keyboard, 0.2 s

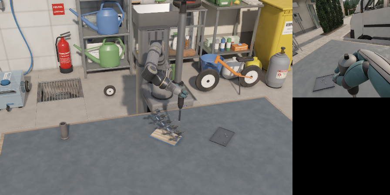R 211 786 1344, 67 59 45, 50 9 -86, 3, tips 13 28 103, 18 45 105, 3 42 103. Base. Camera 1843, 1 52 86, 100 -1 0

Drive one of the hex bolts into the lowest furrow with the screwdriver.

> a1 f16 w1 i1 e2 x3
